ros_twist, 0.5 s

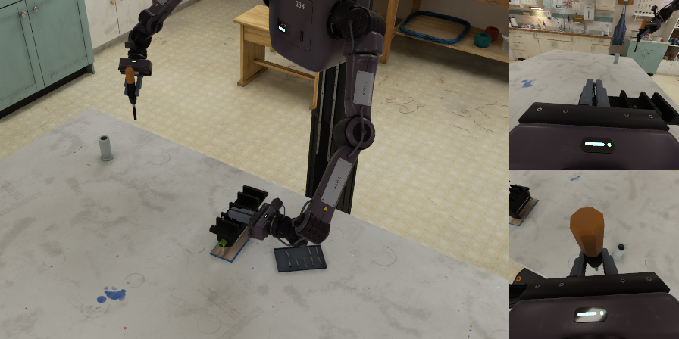R 465 -472 239, 54 54 -64, 71 -71 0, 28. L 514 198 157, 42 -91 -7, -91 -42 -1, 6. Base. Camera 1302 1259 1332, -50 -62 -61, -78 62 1

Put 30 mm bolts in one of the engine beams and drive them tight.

right_twist: {linear: {x: -0.001, y: 0.000, z: 0.001}, angular: {x: 0.00, y: 0.00, z: 0.00}}
right_gripper: {position: 0.000}
left_twist: {linear: {x: -0.001, y: 0.002, z: -0.012}, angular: {x: 0.00, y: 0.00, z: 0.00}}
left_gripper: {position: 0.004}
cmd_vel: {linear: {x: 0.000, y: 0.000}, angular: {z: 0.000}}
